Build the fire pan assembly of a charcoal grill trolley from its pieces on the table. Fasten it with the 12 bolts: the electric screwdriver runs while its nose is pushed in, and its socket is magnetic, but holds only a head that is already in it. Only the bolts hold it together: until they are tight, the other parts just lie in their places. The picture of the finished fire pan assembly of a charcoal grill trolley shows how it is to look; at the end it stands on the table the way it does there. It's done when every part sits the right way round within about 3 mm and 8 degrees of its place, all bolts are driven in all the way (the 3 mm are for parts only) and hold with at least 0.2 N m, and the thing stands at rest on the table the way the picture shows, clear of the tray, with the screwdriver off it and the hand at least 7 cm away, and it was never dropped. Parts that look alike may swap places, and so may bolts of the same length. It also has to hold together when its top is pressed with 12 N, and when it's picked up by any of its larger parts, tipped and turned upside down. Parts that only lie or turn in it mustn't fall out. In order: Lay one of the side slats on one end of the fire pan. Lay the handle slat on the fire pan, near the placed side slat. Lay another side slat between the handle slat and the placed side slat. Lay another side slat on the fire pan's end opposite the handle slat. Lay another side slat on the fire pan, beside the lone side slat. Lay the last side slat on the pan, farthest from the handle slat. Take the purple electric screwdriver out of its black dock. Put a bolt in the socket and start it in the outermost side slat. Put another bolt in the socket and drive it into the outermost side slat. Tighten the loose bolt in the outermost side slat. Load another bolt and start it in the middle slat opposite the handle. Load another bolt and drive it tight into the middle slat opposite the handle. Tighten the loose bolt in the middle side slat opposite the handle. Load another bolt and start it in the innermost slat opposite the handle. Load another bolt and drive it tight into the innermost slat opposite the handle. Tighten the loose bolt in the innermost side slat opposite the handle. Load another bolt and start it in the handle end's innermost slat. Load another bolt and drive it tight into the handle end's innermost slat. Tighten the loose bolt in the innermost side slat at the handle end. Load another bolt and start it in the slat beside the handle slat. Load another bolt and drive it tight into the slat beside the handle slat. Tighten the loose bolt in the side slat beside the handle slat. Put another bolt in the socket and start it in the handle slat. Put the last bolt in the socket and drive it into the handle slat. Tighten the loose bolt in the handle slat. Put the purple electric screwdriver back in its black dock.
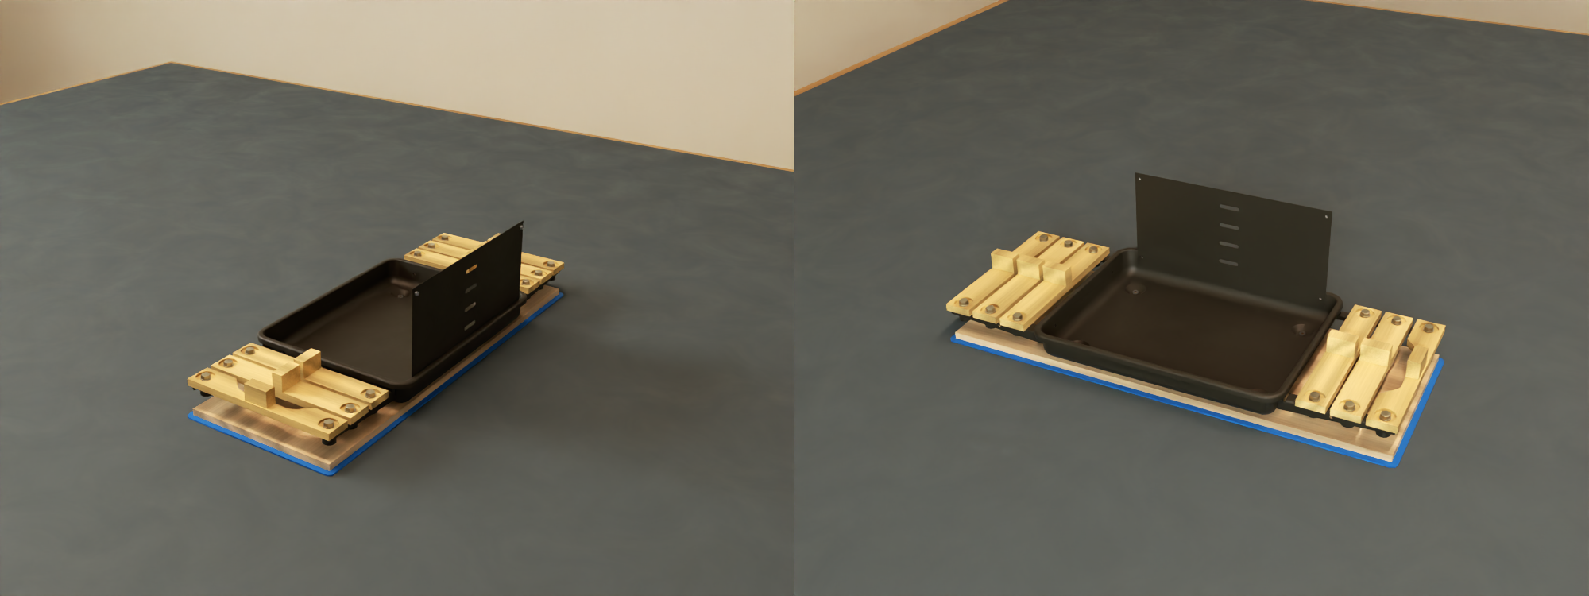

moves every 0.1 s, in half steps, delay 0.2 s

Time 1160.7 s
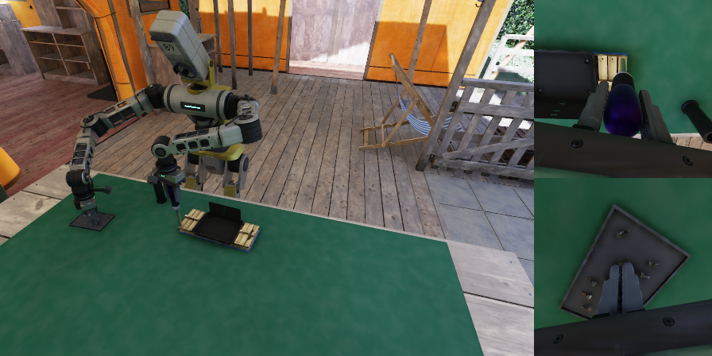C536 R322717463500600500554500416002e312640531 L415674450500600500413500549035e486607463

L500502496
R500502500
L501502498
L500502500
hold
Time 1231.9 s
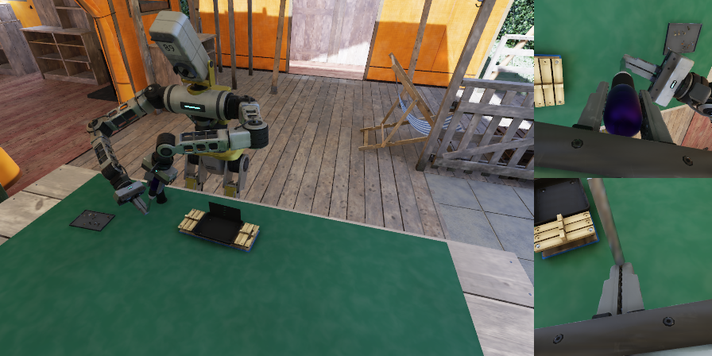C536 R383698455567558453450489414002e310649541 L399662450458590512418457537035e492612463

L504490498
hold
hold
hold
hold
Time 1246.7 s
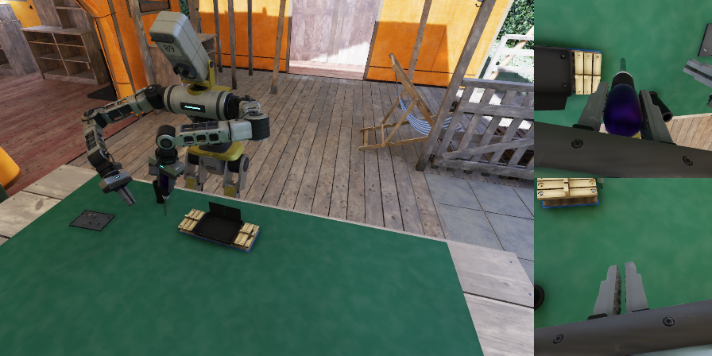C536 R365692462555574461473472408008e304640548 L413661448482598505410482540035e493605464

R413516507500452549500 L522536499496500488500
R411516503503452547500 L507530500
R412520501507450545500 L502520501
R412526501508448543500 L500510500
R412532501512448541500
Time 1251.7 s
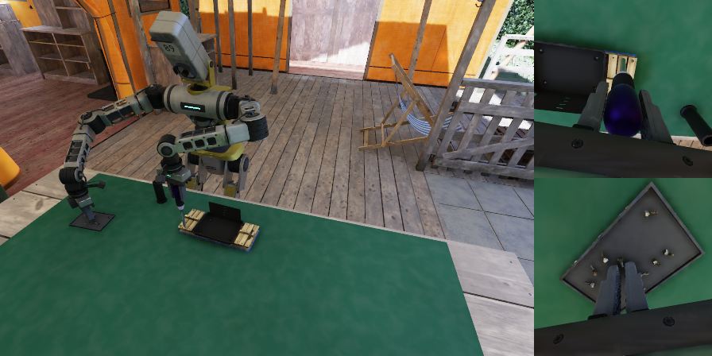C536 R316715464500600500573500432008e310637533 L421671448499600499408500540035e491606464

R500512500 L499502502
R500508500
R500504500500500500503 L500502500
R500500500498500499503 L500504500
R502502501498500499492 L500504500
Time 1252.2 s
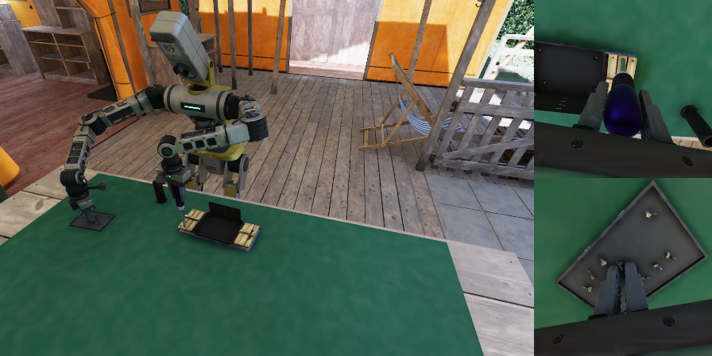C536 R317717464500600500574500432007e310638532 L421672449499600499408500540035e491606464

hold
L499506502
hold
hold
hold
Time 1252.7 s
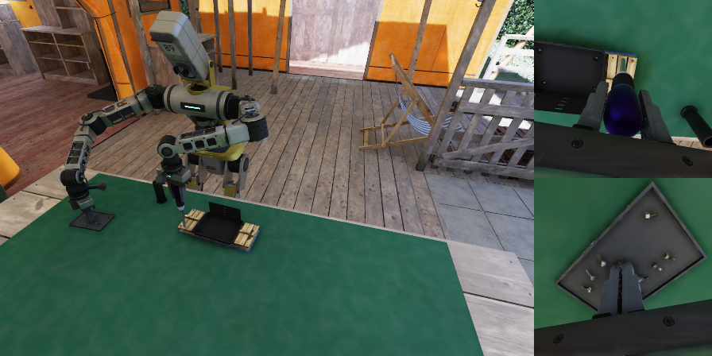C536 R317717464500600499574499432002e310638532 L421672449499600499408500540035e491606463

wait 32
L500502500
L501500498
hold
L503500499
L503502499
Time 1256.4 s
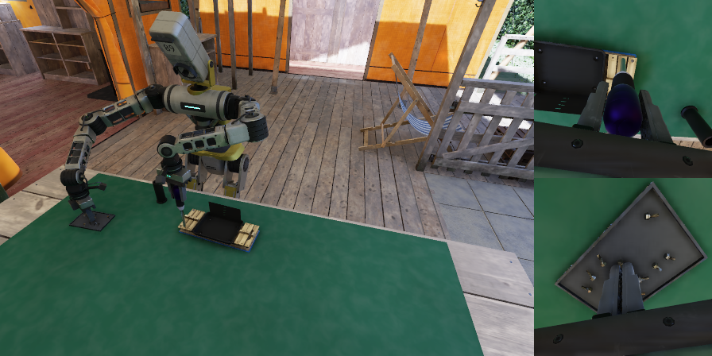C536 R317717464500600499574499432002e310638532 L421672449500600499408500540035e491606463

L503502499
hold
L498500499
L497500501
L496500502
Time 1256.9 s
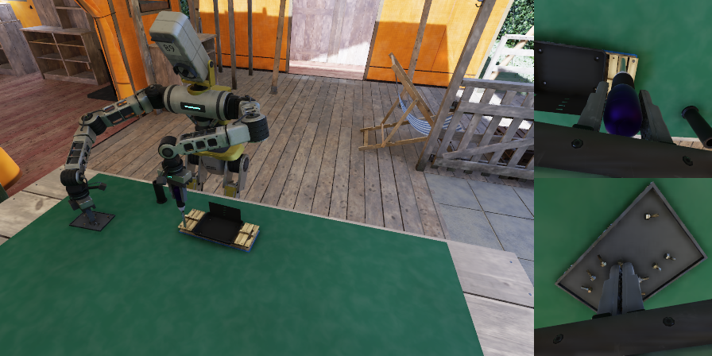C536 R317717464500600499574499432002e310638532 L421673449499600499408500540035e491607464

hold
hold
hold
hold
hold
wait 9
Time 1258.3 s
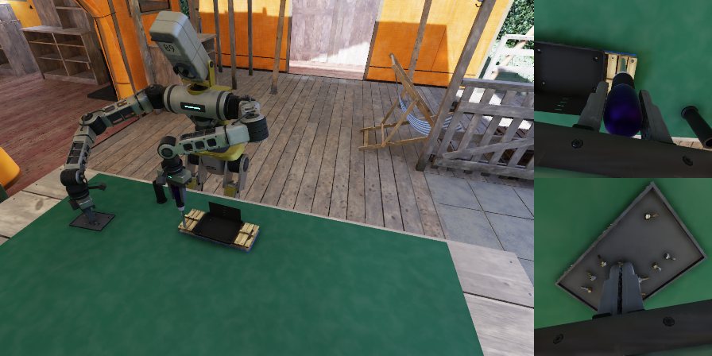C536 R317717464500600499574499432002e310638532 L421673449499600499408500540035e491607463

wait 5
L500500500
L500504500
L500506500
L501502503
L500502504
hold
L499500502
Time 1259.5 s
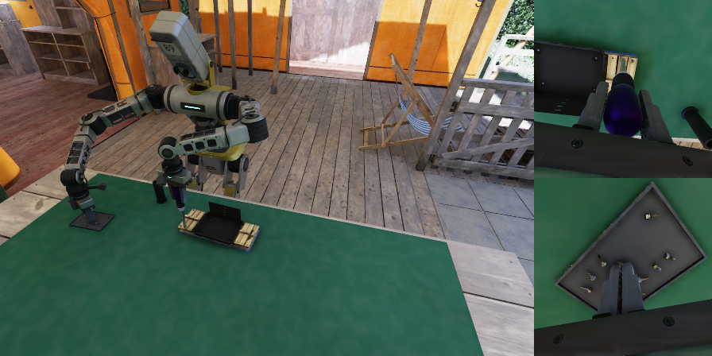C536 R317717464500600499574499432002e310638532 L421674449499600499408500540035e491607463

hold
L498500499
hold
hold
hold
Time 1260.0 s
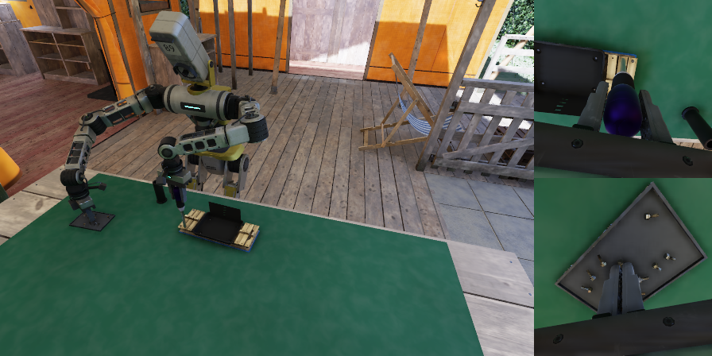C536 R317717464500600499574499432002e310638532 L421674449499600499408500540035e491607463

hold
hold
hold
hold
L500500500
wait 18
R498500499
R498486499501500498500 L500502500
R501468498502502497500 L500506500
R518454497502516485500 L502510501
R538452496506530468500 L502512501
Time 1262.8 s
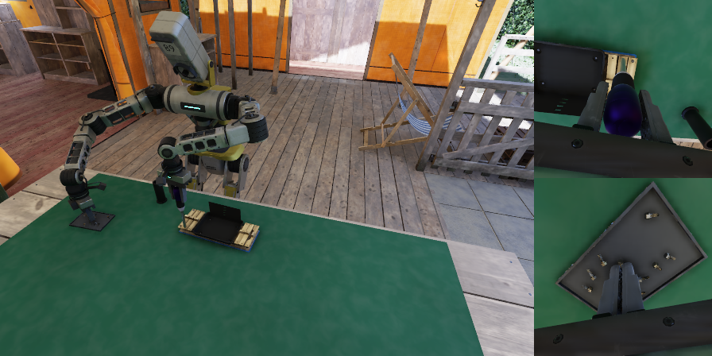C536 R317717464500600500574499432002e310638532 L421674449499600499408500540035e491607463

R561458494511540457500 L500512500
R582470490517544451500 L500512500501500498500
R595480489520546449500
R600484488525546449500
R607486487528542452500 L500510500
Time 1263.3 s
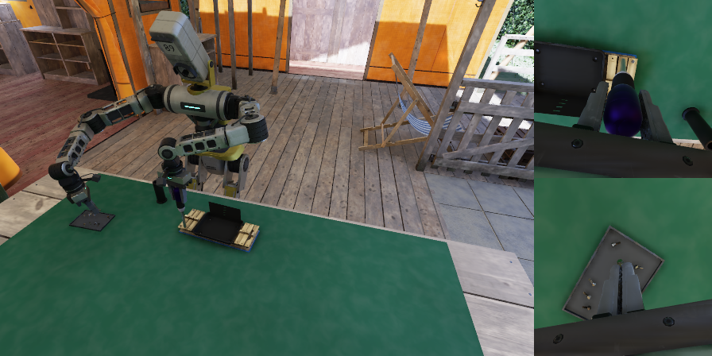C536 R327705463526597502553488416002e310637531 L421675449500600499408500540035e490607463

R613488486530538453500e528526478
R611490485532532457500
R608490486531526463500
R606490486523518472500
R597490485515512481500
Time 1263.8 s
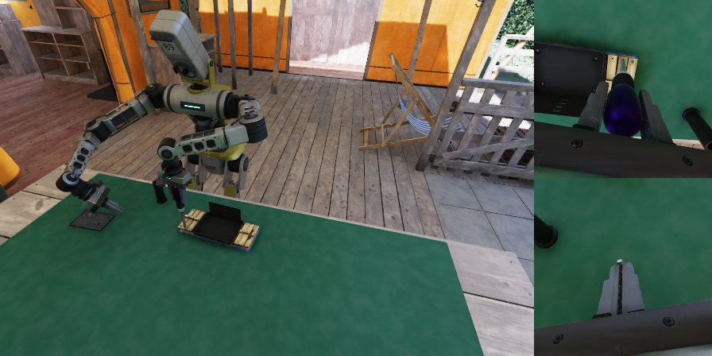C536 R356701459568573505511497401002e318644525 L420675449500600499408500540035e490607463

R577492487509506489500 L500506500
R553494491 L500502500
R527496495 L500500500
R508500498 L500500500
L500500500
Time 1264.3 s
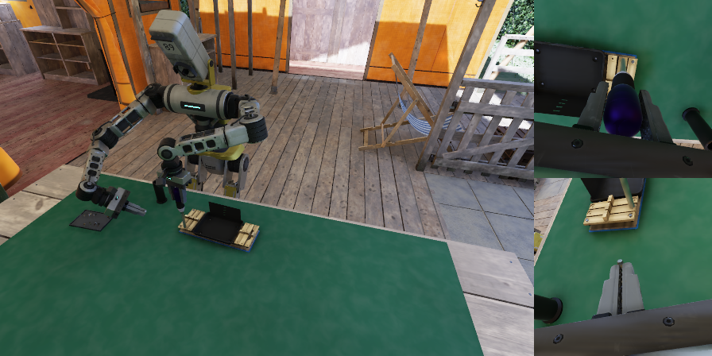C536 R382698455582557507500513401002e325650521 L420675449500600499408500540035e490607463

hold
hold
hold
hold
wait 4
L502498501
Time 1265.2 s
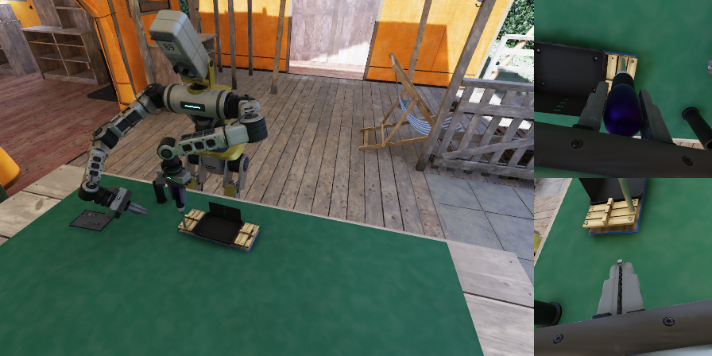C536 R383698455582557507500512401002e325650520 L420674449500600499408500540035e490607463

L502496501
L502492501
hold
L500490500
L501492498
R500500500
